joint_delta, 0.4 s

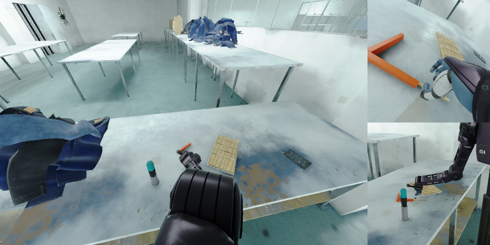R joints -11 21 41 69 -14 -63 92, 187 -582 25, 14 -8 -99, -52 -85 -1, 18, tips 14 24 91, 13 73 96, 5 37 62, -9 34 55, -18 33 50. Torso joints 817. Base. Head -70 39. Camera 78 -84 789, 26 -73 -63, -94 -33 0

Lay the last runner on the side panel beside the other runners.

R487493515498495545524499t500499499i500496499m500500499r500500500l500500500 B500500500 E500500
